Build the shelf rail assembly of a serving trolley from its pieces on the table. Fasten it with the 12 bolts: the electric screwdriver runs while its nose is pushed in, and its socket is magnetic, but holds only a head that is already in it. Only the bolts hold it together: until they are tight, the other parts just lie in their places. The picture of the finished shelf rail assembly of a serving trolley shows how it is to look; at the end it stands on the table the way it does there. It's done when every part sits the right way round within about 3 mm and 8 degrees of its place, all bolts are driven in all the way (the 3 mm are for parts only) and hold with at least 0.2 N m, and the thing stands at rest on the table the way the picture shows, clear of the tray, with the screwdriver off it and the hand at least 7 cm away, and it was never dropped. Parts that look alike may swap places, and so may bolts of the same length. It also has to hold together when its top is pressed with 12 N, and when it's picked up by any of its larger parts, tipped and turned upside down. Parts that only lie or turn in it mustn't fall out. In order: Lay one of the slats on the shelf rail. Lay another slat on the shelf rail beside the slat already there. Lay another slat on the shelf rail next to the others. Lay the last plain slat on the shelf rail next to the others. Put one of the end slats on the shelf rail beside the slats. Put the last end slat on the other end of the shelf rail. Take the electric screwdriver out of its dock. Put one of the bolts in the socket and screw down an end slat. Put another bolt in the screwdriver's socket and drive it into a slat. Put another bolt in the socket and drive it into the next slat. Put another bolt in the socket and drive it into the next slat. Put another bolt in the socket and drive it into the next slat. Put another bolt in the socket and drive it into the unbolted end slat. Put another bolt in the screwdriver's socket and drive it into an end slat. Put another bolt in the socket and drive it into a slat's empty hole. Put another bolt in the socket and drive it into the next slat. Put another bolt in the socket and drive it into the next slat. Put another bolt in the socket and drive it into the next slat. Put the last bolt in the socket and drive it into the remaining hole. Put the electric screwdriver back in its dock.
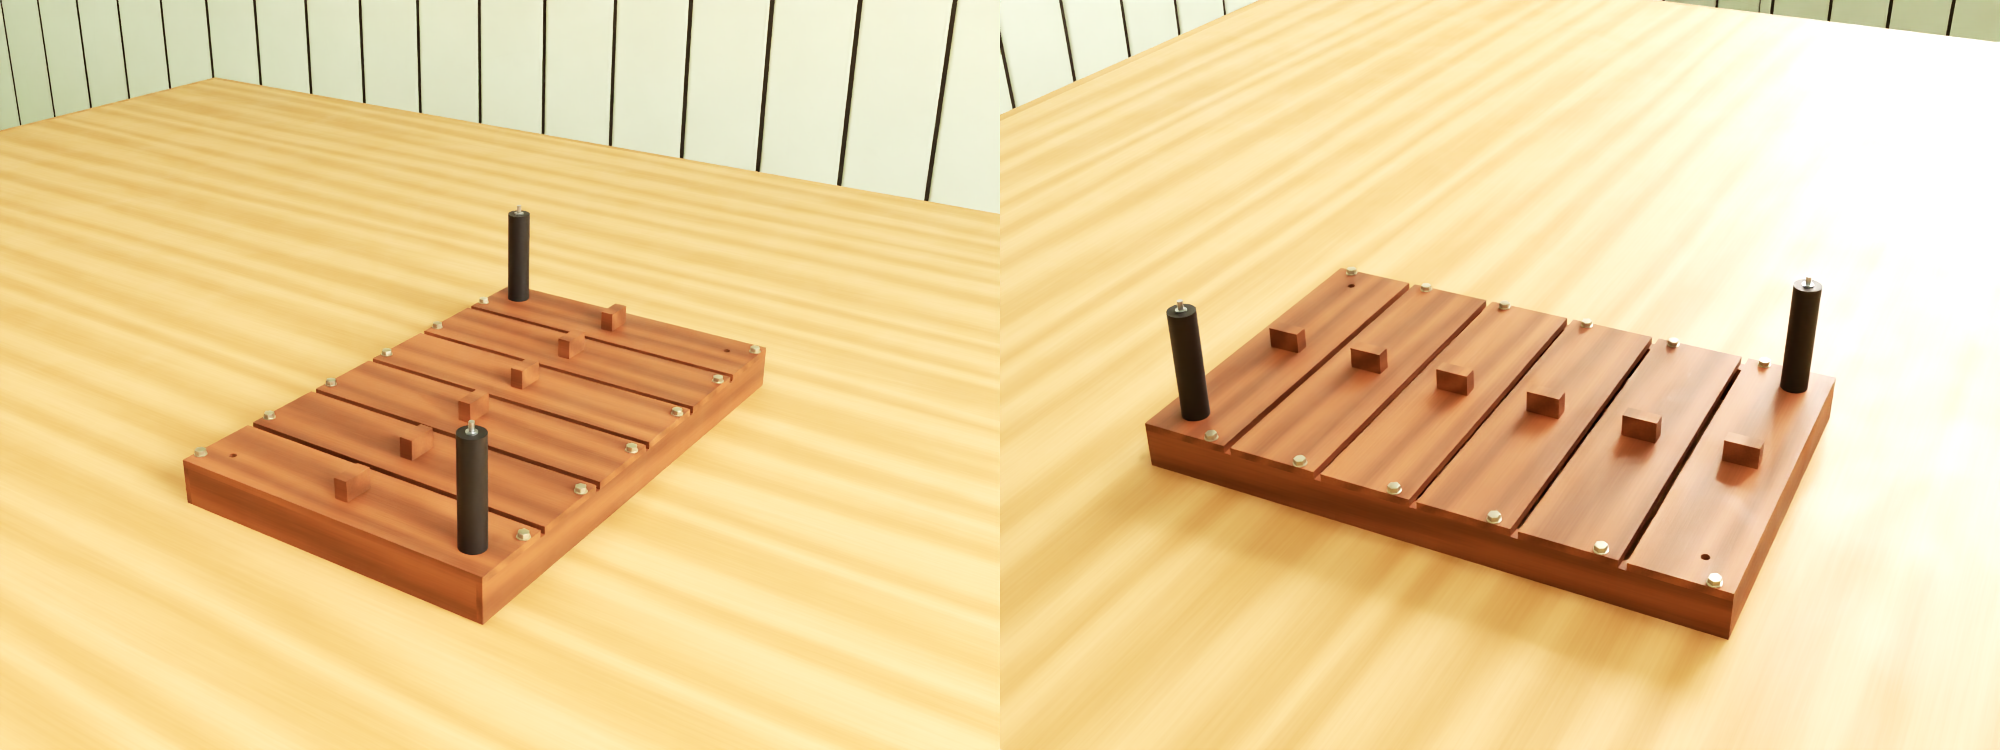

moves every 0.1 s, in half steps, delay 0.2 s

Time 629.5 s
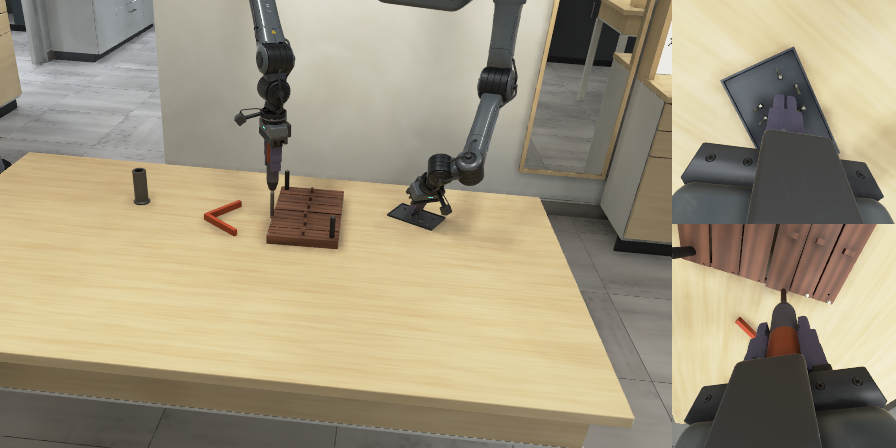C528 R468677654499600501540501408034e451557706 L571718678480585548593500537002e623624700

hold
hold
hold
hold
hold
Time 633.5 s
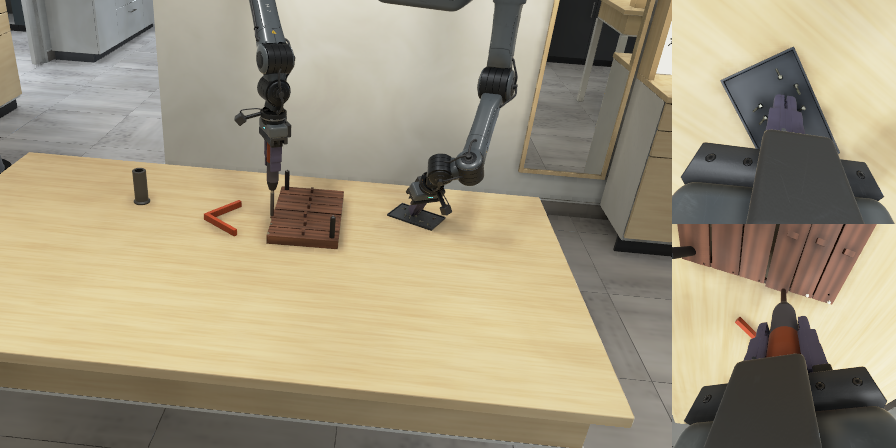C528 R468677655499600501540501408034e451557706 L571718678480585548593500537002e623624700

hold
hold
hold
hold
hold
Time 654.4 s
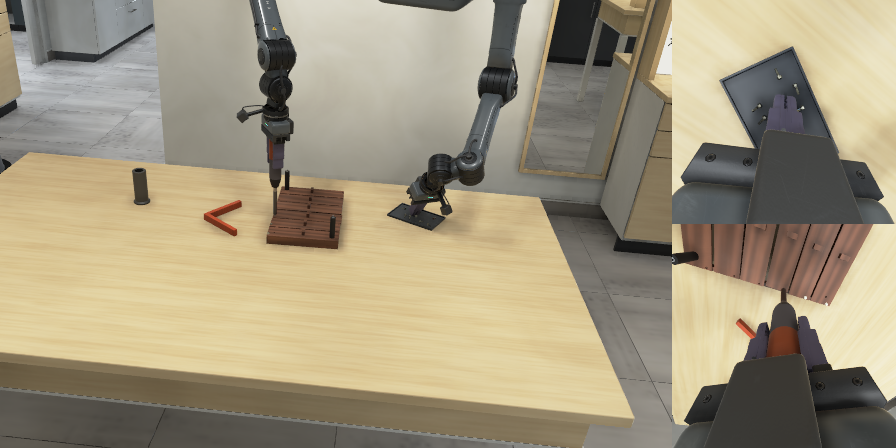C528 R470675655500600500540500408034e450556707 L572718678481585548593500537002e623624700

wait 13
R500496500
hold
R498496500
R494496499
hold
hold
R500502500
R500504500
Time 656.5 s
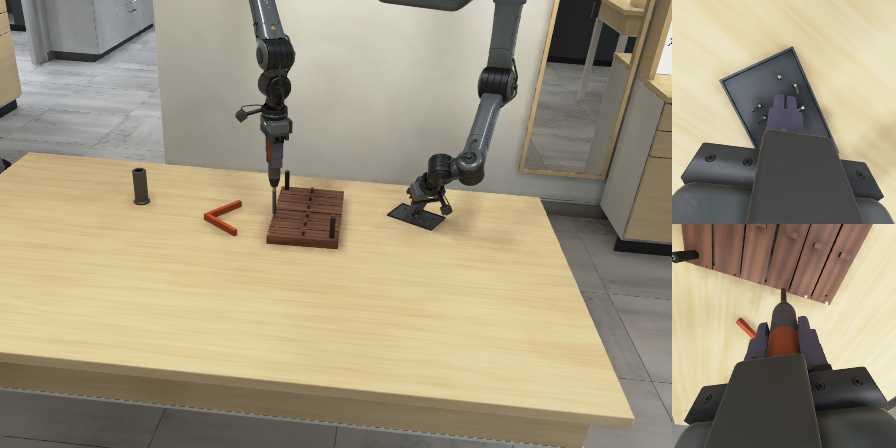C528 R469674655501600500540500408034e450556707 L572718678481585548593500537002e623624700

R502502498
hold
R502502500
R502502504
hold
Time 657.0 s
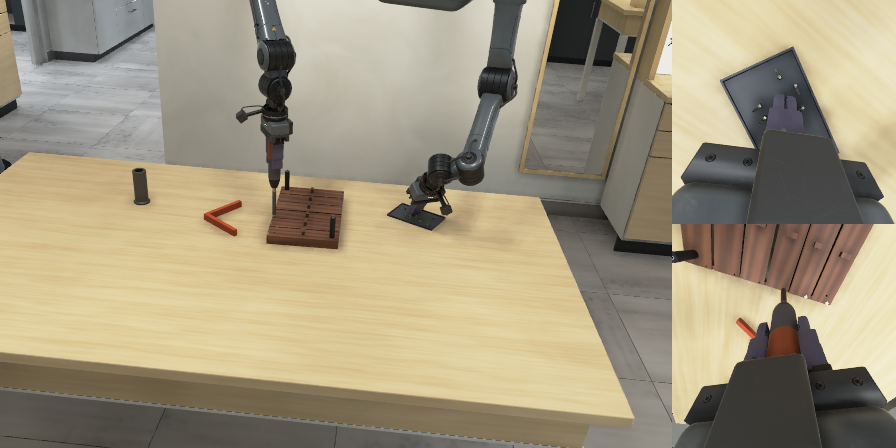C528 R469675654500600501540501408034e451556707 L572718678481585548593500537002e623624700

R500502504
R498502502
R498500502
R496500500
R496500498
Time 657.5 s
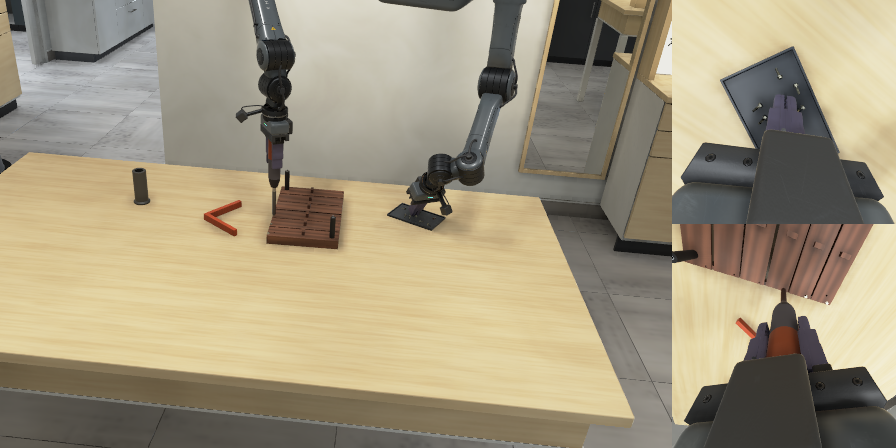C528 R469675655500600500540499408034e450556708 L572718678481585548593500537002e623624700

R498500496
R500500496
R502500498
hold
hold
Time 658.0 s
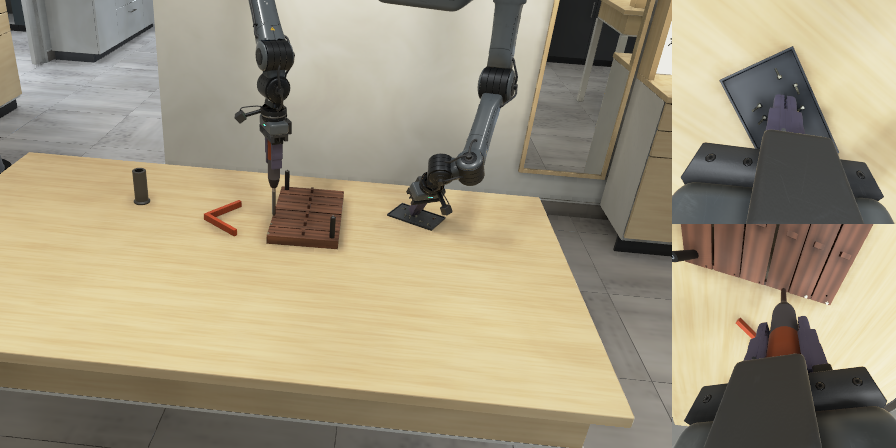C528 R469675654501600501540500408034e450556707 L572718678481585548593500537002e623624700

R500500502
R498500504
R498500504
R498500504
R498502504
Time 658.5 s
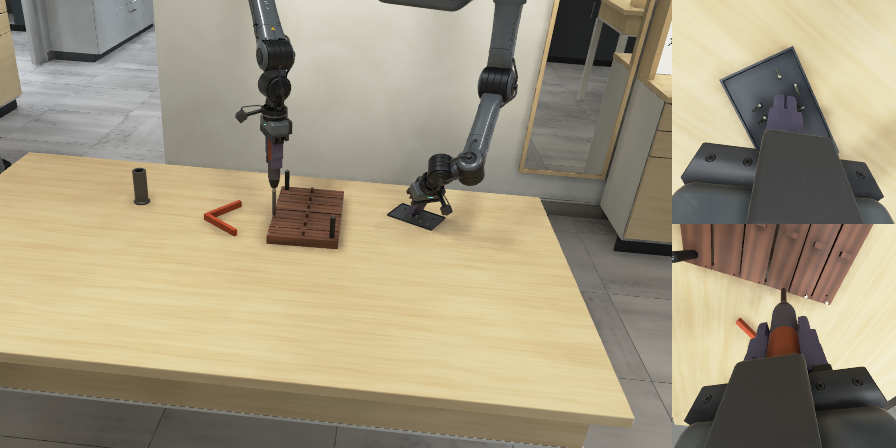C528 R469675655501600500540499408034e450556708 L572718678481585548593500537002e623624700

hold
hold
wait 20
R500504502
R500506500
R500506500
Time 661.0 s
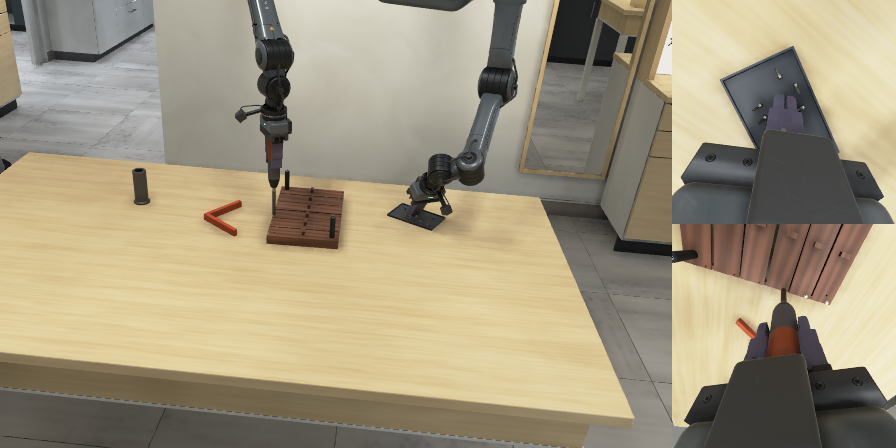C528 R469675655501600499540499408034e449556708 L572718678481585548593500537002e623624700

R500508500
R500508500
hold
R502506500
hold
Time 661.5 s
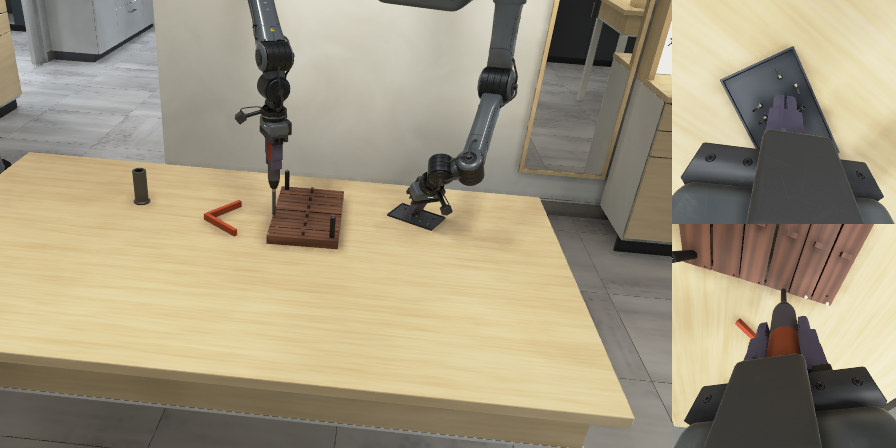C528 R469676655501600500540499408034e450557708 L572718678481585548593500537002e623624700

R502508500
hold
hold
hold
hold
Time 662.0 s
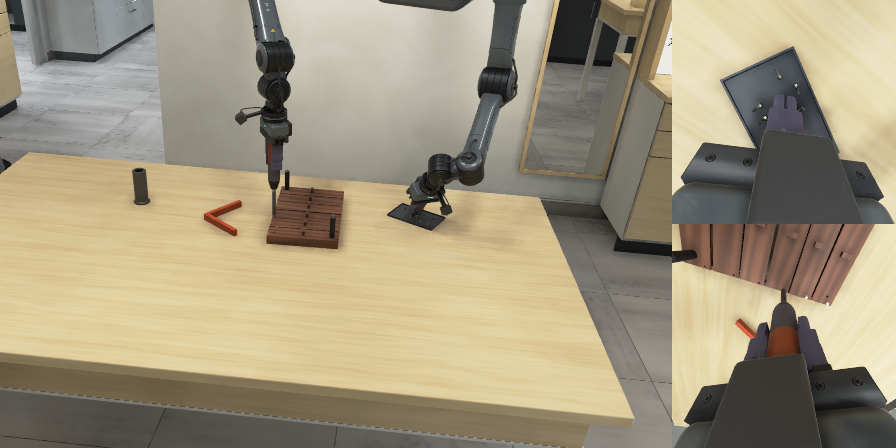C528 R469676655501600500540500408034e450557707 L572718678481585548593500537002e623624700

R500506502
hold
hold
R502508500
hold
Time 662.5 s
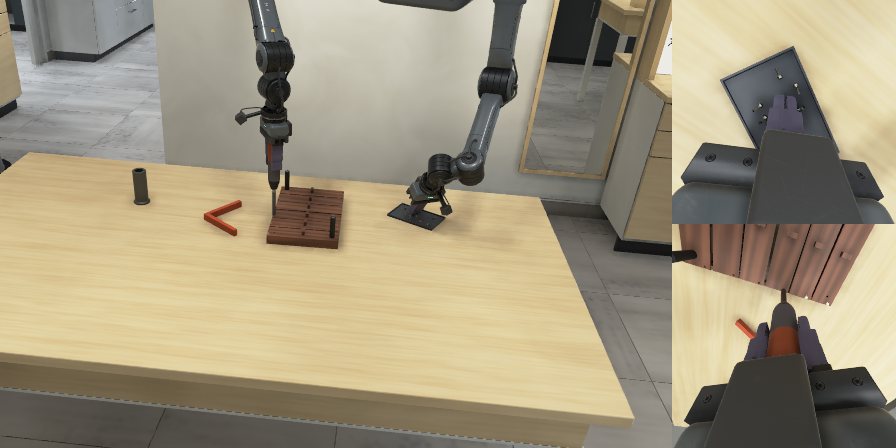C528 R469676655501600500540500408034e450557707 L572718678481585548593500537002e623624700

hold
hold
hold
hold
R500508502
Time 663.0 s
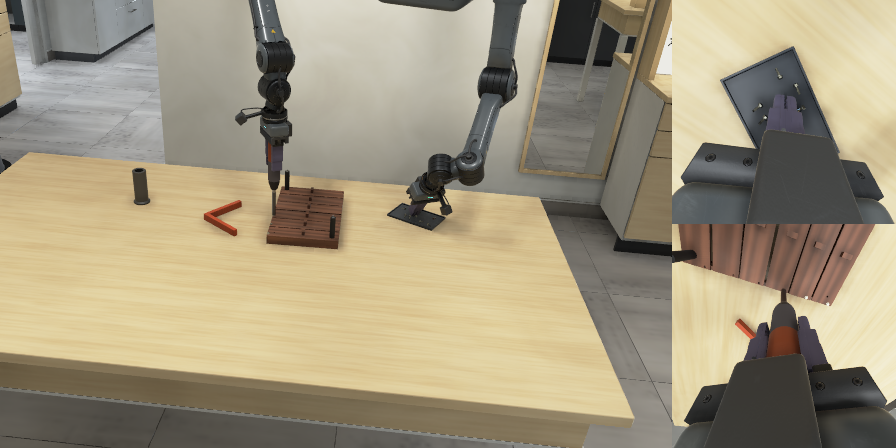C528 R469676655501600500540500408034e451557707 L572718678481585548593500537002e623624700

hold
hold
R502508500
hold
hold
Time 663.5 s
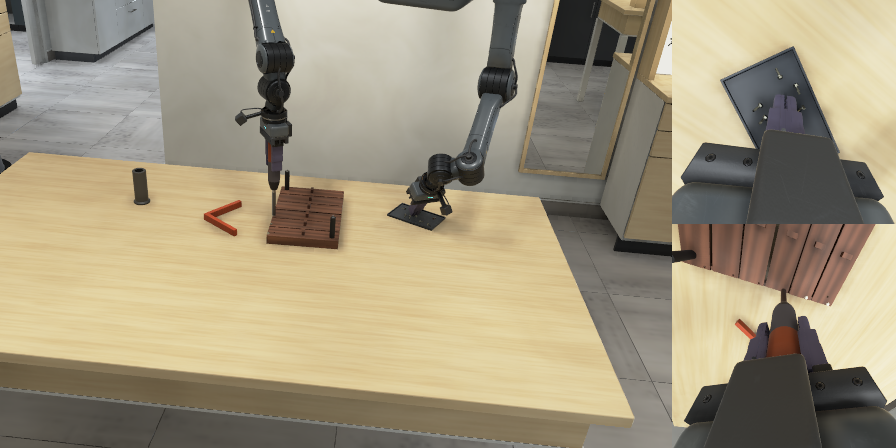C528 R469676655501600500540500408034e450558707 L572718678481585548593500537002e623624700

hold
hold
hold
hold
hold
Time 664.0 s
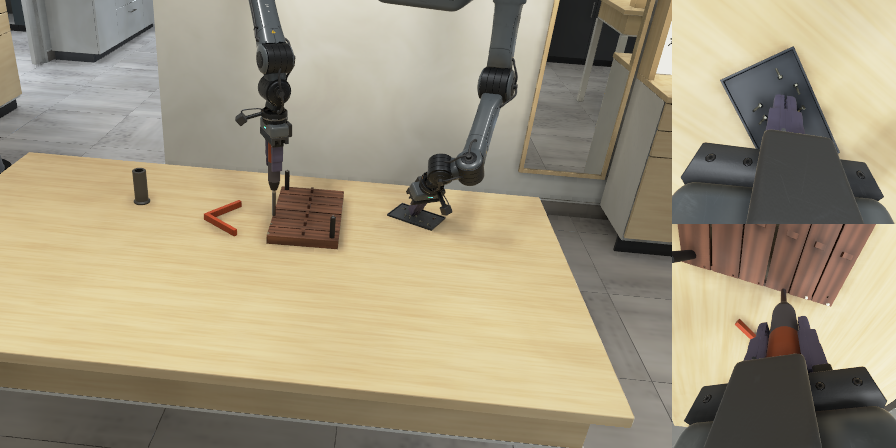C528 R469677655501600500540500408034e451558707 L571718678481585548593500537002e623624700

hold
hold
hold
hold
hold
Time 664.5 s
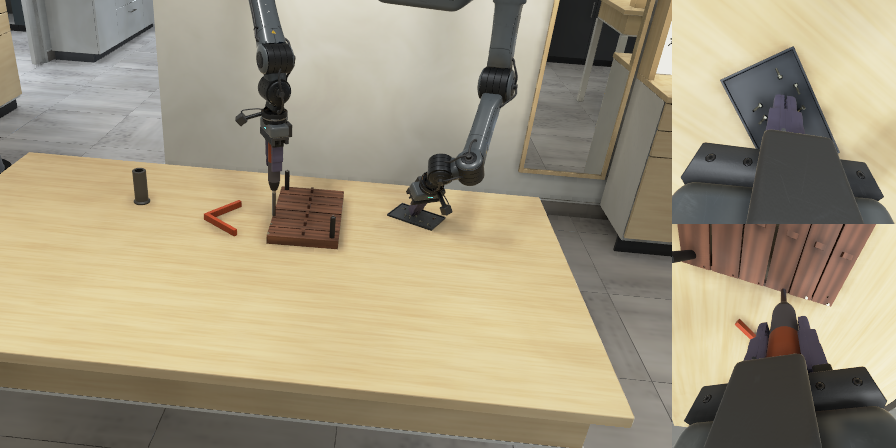C528 R469677655500600500540500409034e451558707 L572718678481585548593500537002e623624700

hold
hold
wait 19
L500498502
R500504502 L500492500
R498502504498500500500 L502484496502494496500
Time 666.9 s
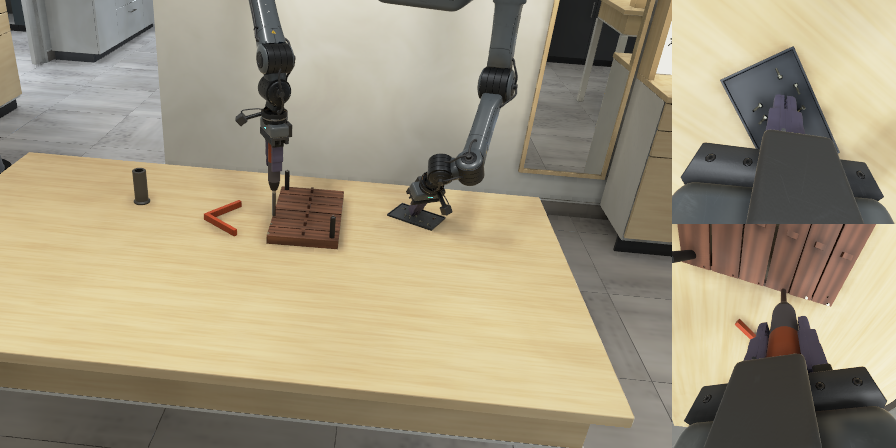C528 R469677655501600500540500408034e451558707 L572718678481585548593500537002e623624700

R497500508496500498500 L504472485501482488500
R495500513492500497500 L505464475500470482500
R496502517490500497500e470508538 L504466465499462478500e468502520
R496502517490500497500 L504472463499458474500e439502533
R494502521487500495500 L503474459499450470500e432500542
